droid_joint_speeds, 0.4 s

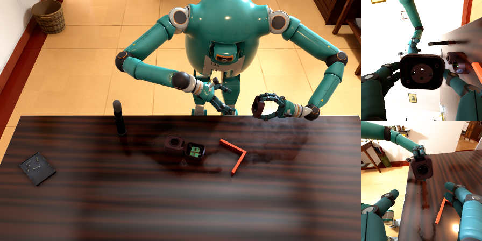R joints 74 64 -45 113 -64 47 -128, 459 -11 995, 0 88 -47, 100 -1 -2, 94, tips 0 -56 146, 12 55 147, -12 55 147. L joints 55 71 -52 97 4 57 56, 463 125 963, 1 -99 14, 13 -14 -98, 82, tips 0 50 146, 12 -48 147, -12 -49 147. Torso joints 425. Base. Camera 1345 -216 1935, -64 0 -77, -1 100 1

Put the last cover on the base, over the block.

[-0.21, -0.21, 0.08, -0.01, 0.03, -0.23, -0.24, 0.25, 0.000, 0.000, 0.000, 0.000, 0.000, 0.000, 0.000, 0.000, 0.000, -0.07, -0.41, 0.02, 0.00, 0.21, -0.07, -0.02, 0.47, 0.000, 0.000, 0.000, 0.000, 0.000, 0.000, 0.000, 0.000, 0.000, 0.000, 0.000, 0.000, 0.000]
